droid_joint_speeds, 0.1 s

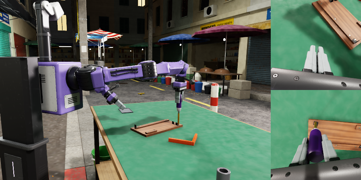R joints 106 62 69 51 -42 -108 -54, 553 -577 937, 1 5 -100, -97 23 0, 31. L joints 91 6 72 85 -93 -29 -155, 508 -201 866, 25 -70 -67, -94 -34 0, 7. Torso joints 694. Base. Camera -727 -859 1203, 90 41 -15, 41 -91 0

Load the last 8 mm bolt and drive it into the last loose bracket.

[-0.02, -0.05, 0.00, -0.09, 0.02, 0.00, -0.04, 0.77, 0.00, 0.00, 0.00, 0.01, -0.01, 0.00, 0.01, 0.91, 0.000, 0.000, 0.000, 0.00]
